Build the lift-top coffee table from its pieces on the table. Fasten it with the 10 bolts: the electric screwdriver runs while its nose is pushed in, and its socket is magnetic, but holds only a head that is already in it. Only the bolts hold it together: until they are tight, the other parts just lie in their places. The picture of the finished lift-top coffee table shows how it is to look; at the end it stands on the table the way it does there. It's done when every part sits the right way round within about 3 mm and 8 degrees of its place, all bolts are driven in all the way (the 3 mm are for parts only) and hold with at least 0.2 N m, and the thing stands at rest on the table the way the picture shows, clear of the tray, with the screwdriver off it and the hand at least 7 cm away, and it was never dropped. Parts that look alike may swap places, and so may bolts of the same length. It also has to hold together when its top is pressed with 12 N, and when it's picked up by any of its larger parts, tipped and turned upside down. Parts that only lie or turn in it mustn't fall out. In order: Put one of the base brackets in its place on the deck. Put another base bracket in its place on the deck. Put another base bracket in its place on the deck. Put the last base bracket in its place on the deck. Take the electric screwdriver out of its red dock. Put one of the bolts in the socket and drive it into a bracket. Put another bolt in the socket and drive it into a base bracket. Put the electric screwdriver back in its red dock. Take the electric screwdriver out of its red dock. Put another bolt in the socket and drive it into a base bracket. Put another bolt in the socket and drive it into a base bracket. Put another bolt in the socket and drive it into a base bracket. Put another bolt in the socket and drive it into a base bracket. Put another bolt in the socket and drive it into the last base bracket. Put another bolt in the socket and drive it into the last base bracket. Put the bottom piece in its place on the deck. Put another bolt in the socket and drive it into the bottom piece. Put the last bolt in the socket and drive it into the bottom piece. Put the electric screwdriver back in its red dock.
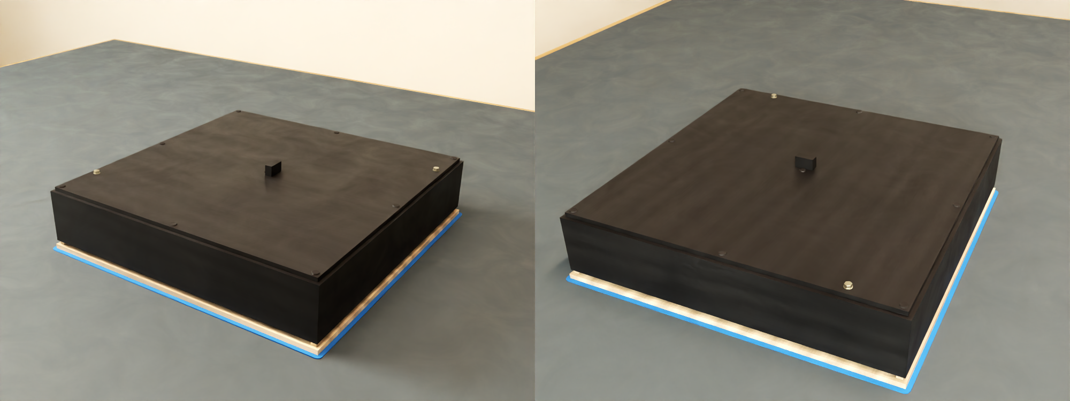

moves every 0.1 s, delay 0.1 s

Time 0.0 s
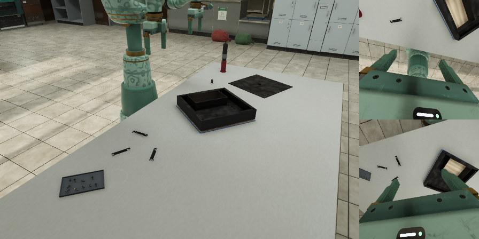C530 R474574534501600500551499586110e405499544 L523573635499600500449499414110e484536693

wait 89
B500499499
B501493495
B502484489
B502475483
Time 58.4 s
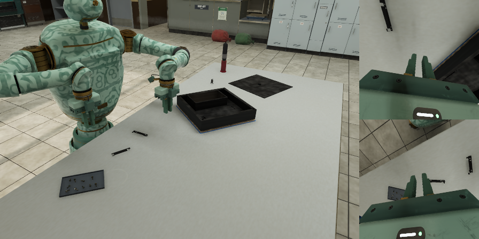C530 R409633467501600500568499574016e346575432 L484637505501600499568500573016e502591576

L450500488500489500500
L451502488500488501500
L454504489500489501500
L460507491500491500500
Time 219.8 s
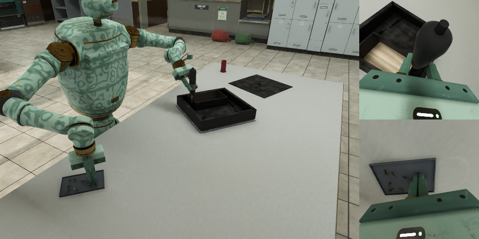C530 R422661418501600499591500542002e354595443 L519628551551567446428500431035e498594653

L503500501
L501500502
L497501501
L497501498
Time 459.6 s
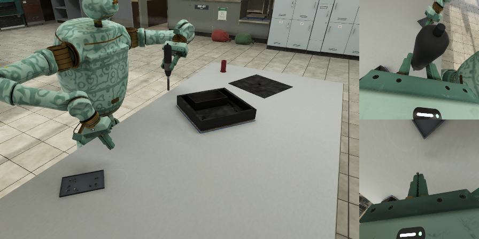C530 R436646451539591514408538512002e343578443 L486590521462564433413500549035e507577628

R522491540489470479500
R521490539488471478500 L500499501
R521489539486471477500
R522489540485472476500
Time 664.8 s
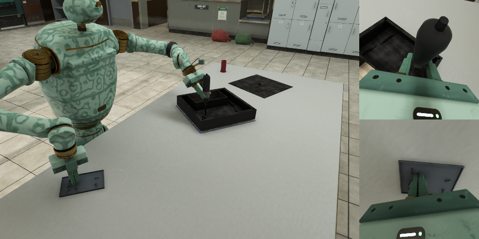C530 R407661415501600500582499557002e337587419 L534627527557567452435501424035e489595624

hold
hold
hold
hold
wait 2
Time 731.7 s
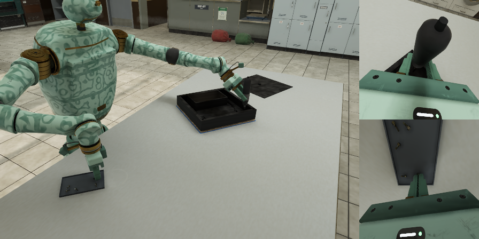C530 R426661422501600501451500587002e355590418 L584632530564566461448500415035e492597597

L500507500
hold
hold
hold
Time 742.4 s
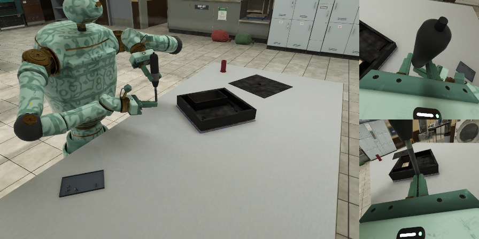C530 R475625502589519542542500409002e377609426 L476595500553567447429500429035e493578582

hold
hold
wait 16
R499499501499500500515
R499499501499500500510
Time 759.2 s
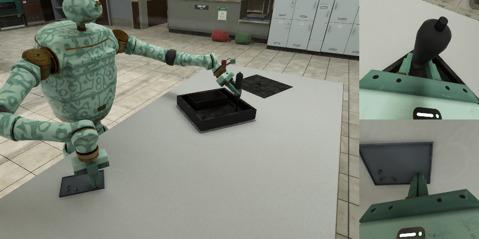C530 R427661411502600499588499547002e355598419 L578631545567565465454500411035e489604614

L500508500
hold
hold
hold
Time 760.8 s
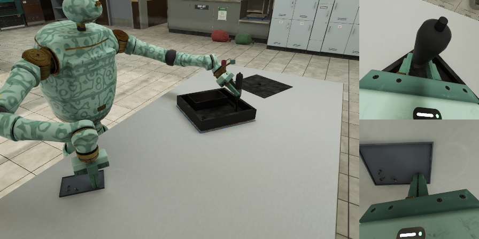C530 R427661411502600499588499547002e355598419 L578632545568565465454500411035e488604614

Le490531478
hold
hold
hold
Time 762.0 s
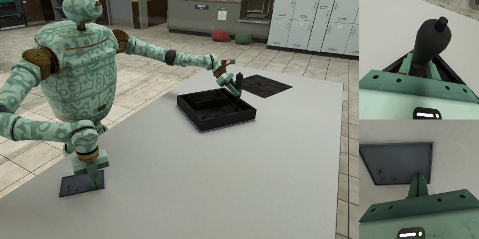C530 R427661411502600499588499547002e355598419 L578632545568565465454500411035e488604614

hold
hold
hold
hold
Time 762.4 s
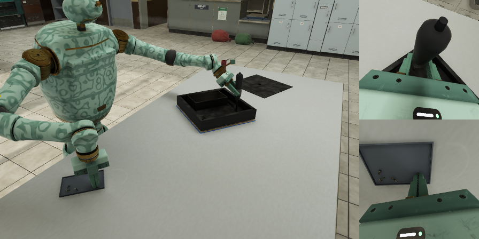C530 R427661411502600499588499547002e355598419 L578632545568565465454500411035e488604614

hold
hold
hold
hold
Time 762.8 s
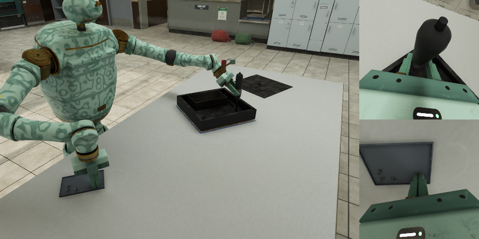C530 R427661411502600499588499547002e355598419 L578632545568565465454500411035e488604614

hold
hold
hold
hold
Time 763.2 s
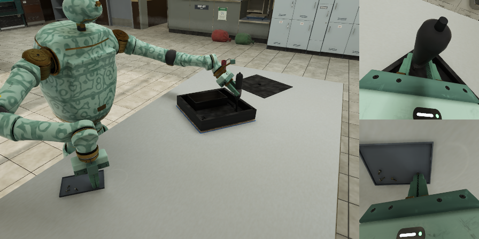C530 R427661411502600499588499547002e355598419 L578632545568565465454500411035e488604614

hold
hold
R500501501 L500507500
R500499501 L501506500
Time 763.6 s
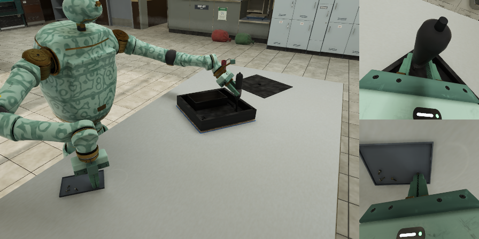C530 R427661412501600499588499547002e355598419 L578632545567565465454500411035e488604614

R501495501500499500500 L501503500
R502488504500495497500 L500499500
R504483508499489495500 L500494500
R505481512499482492500 L499486500
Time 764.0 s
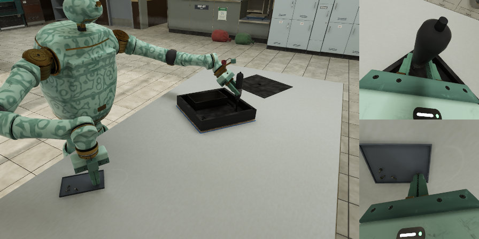C530 R427658413504600499585497552002e354597419 L578631545567566465454500411035e489604614

R507481516498476490500 L499475500
R508484519496473488500 L497465500
R510488521494471487500 L495464498500502500500
R510492522492469487500 L489466494501507500500
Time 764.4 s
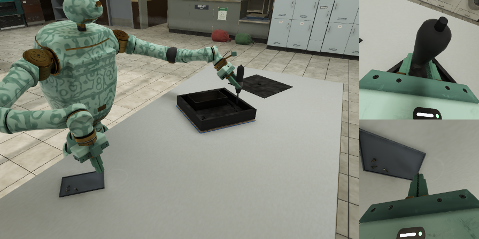C530 R431650420521598498559489580002e348595419 L577620545566566465454500411035e490600614

R509494522490469487500 L480470490501513499500
R509493522488470488500 L468476485501520499500
R509493522486470488500 L458482480501526498500
R509493521485470488500 L452487477502530497500
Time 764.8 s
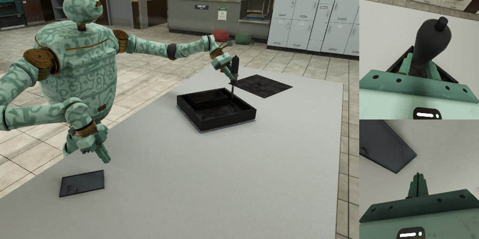C530 R436647430540592496514498599002e343594420 L567608539557566451434502425035e490596617

R509493521484469489500 L449490476502532497500
R509493521482470489500 L448490476502531497500
R509493522480471489500 L448490477502530496500
R508493522479471490500 L448490478503529496500
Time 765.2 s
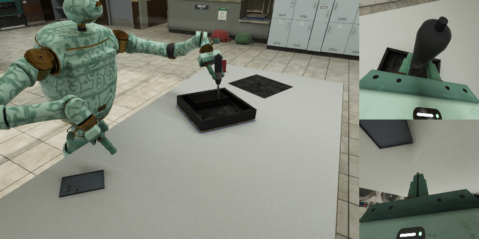C530 R440644438555584496475522594002e340595420 L547604530537566434410508457035e489596622

R508492522478471491500 L448490478503528497500
R508492522478471490500 L448490478503526498500
R508493522477471490500 L448491479503524499500
R508493523476472490500 L448490480502522500500
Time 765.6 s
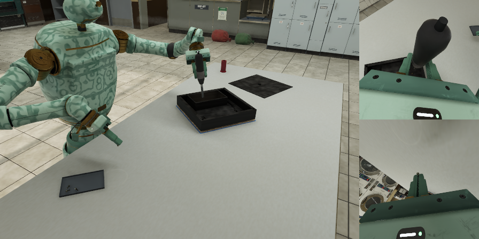C530 R444641448568573497444555562002e339597421 L525600520511568427401514498035e490595619

R508492524475473490500 L448489480502520502500
R508493523475474490500 L448490480502518503500
R508493523474473490500 L448490480502516504500
R507493523473474489500 L449489480501514506500
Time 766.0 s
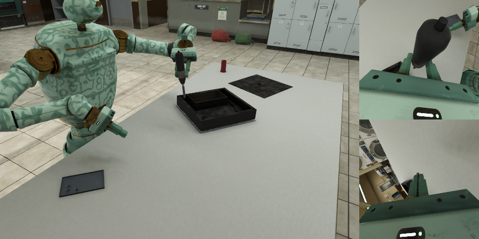C530 R447638459579562502439578510002e341600421 L502596512488570430405512528035e492593612

R507492524473475489500 L450489481500513507500
R507492524474475488500 L456490484499510507500
R507492523474476487500 L464492487498507506500
R507492524474477487500 L474494490498504504500
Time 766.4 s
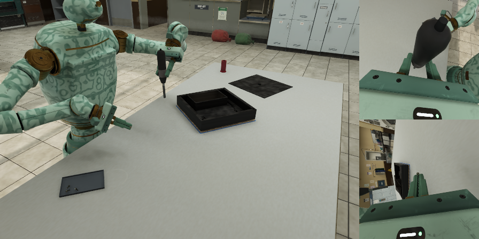C530 R451635470586549513464578450002e343602422 L479592503468569435412503547035e493591602

R507492524473477486500 L483496494498503503500
R506493524473478485500e510501499
R506493524474479484500 L498499500
R506492524475480483500
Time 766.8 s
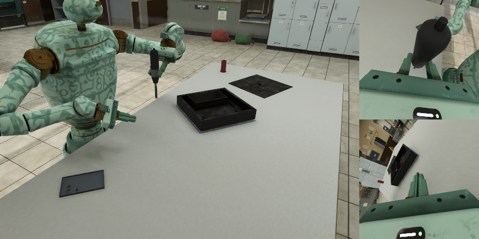C530 R454632481589537525502553415002e348604422 L474591500463566435413501550035e493592599

R507492524475482482500 L499500500
R509492524477484482500
R512492523481487484500
R517493521486491488500 L500499501
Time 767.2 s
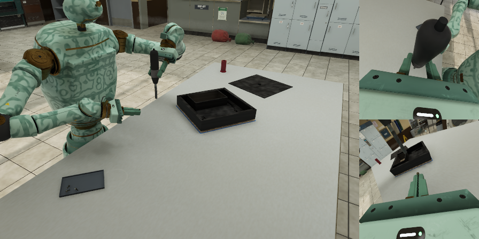C530 R458629491589524538535515408002e354606422 L473591500463566435413501550035e493592599

R522494519492494492500
R525494517496497496500
R525495513
R521496510 L499499501
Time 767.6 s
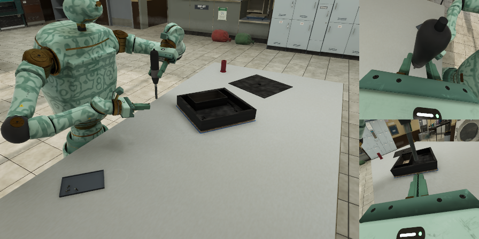C530 R468626499588520542543500410002e367610424 L474592500463566435413501550035e493592599

R515497507
R509498504
R504498502
R501499501
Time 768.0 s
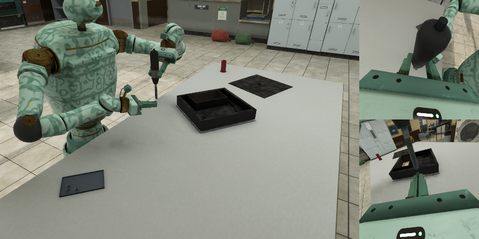C530 R474625502589520542543500410002e375610426 L474592500463566435413501550035e493592599

hold
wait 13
L499500501
L499503501
L499505501
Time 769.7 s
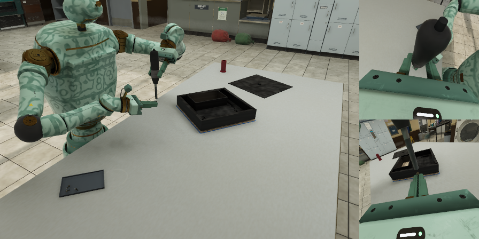C530 R475625502589520542543500410002e376610426 L473592500463566435413501550035e493592599

R499498501 L500504501
L500502500
L499501500
hold
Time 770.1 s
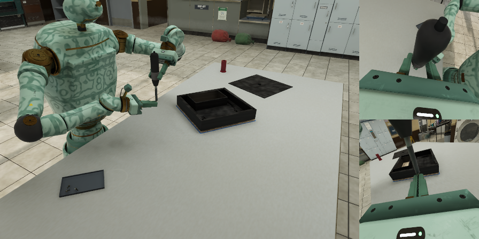C530 R475625502589520542543500410002e376610426 L474594500463566435413501550035e493594599

R500499500 L500500501
L500500502
L498500502
L498500500
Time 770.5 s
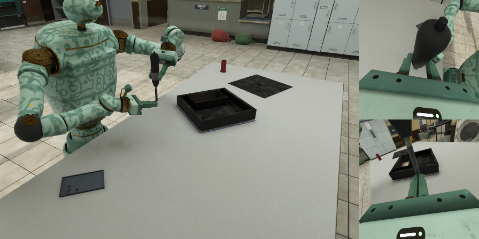C530 R475625502588520542543500410002e376610426 L474594500463566434413501550035e493594600

L499500499
R499498500500500499500
R499498501 L500499501
hold
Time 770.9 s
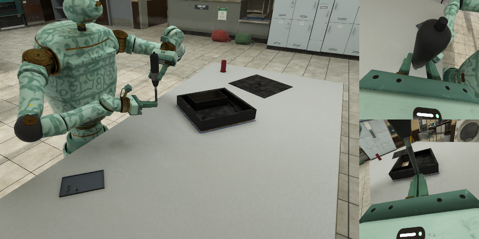C530 R475625502589520542543500410002e376610426 L473595500463566435413500550035e493594600

hold
hold
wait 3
L499500500500496500500
L500500500500489500500
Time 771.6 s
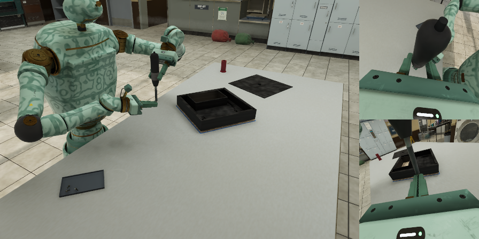C530 R475625502589520542543500410002e376610426 L473595500463566435413500550035e493594600

L500499500500483500500
L500499500500481500500
L499499500500482500500
L500499499500482500500
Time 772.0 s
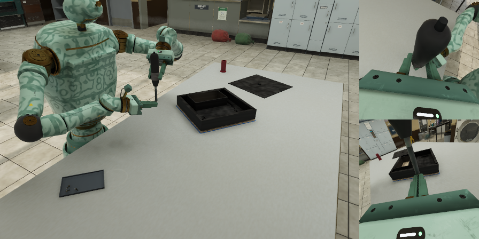C530 R475625502589520542543500410002e376610426 L474595500481566427403500525035e493593603

L500500499500481500500
L501499500500481500500
L501499501500482500500
L500499501500482500500
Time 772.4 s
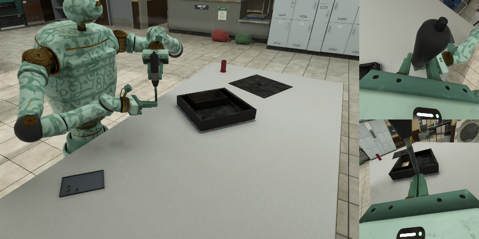C530 R475625502589520542543500410002e376610426 L474595500500566425400500500035e494589604

L499499500500481500500
L500499499500481500500e501490485
L501499500499482500500
L501499501499482500500
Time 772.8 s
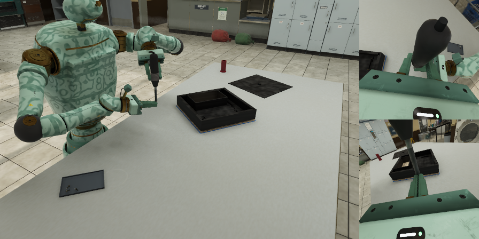C530 R474625502589520542543500410001e376610426 L475595500521567429404500472035e494584599

L501499501500481500500
L500498500500481500500
L500498500499481500500
L501499501499481500500
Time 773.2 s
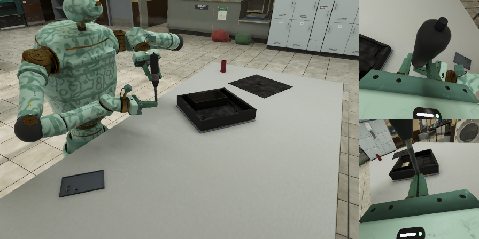C530 R475625502589520542543500410001e376610427 L476595500543567439418500442035e494576591

L501499501500485500500
L499498501500493499500
hold
L499498501
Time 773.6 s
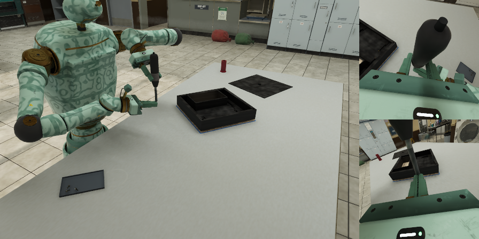C530 R475625502589519542543500410001e376610427 L476595500553567447429500429035e492568585

L500497500
hold
hold
L499498501
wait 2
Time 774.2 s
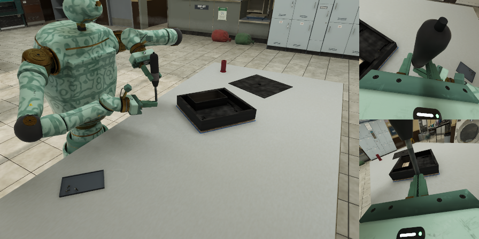C530 R475625502589519542543500410002e376610426 L476595500553567447429500429035e492568585

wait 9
R499499500
R499499500500500500514
R500499500500500500510
hold
hold
